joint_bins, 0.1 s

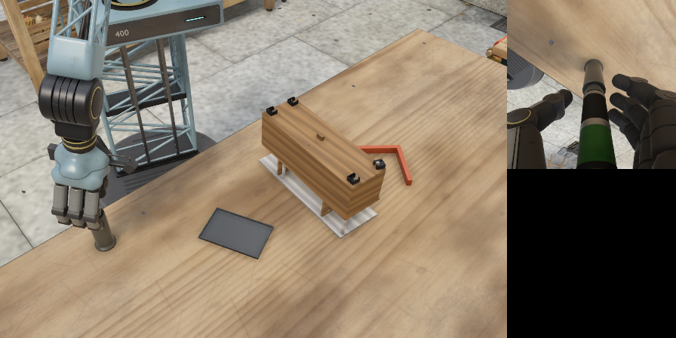R joints 2 40 -23 107 12 38 3, 647 -241 889, -7 -11 -99, 85 -53 0, 56, tips 0 -41 176, 30 38 178, 0 39 178, -30 38 178. Torso joints 504. Base. Camera 1377 -184 1638, -65 28 -71, 39 92 0

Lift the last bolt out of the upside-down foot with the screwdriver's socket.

128 128 128 128 128 128 128 76 128 128 128 128 127 128 128 127 128 128 127 128 128 128 128 128
